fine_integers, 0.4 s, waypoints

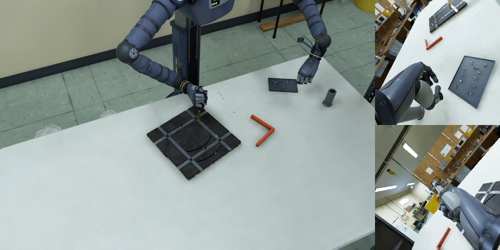R 434 -301 204, 79 60 12, 58 -80 16, 0, tips 66 95 80, 22 36 70, 5 31 61, -11 29 60, -29 43 73. L 556 188 73, 0 0 -100, -22 97 0, 1, tips 17 -35 106, 18 -59 108, 6 -44 74, -10 -40 66, -21 -39 59. Base. Camera 1246 -1119 1369, -49 41 -77, 64 77 0
43376,-30051,20439,-17214,-7325,-20534,0,6613,9497,7989,2169,3624,6988,536,3100,6146,-1087,2889,5982,-2873,4289,7285,55601,18847,7309,-3545,31169,28,96,1736,-3511,10604,1823,-5852,10800,621,-4361,7431,-988,-3985,6605,-2113,-3859,5949,0,0,0

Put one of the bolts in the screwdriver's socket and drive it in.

43285,-30072,20062,-17263,-7353,-20499,0,6402,9600,8014,2181,3672,6668,530,3244,5856,-1102,3007,5729,-2878,4301,7186,55587,18862,7317,-3545,31168,25,100,1735,-3542,10636,1833,-5804,10796,609,-4407,7425,-979,-3995,6583,-2091,-3855,5953,-3,1,0
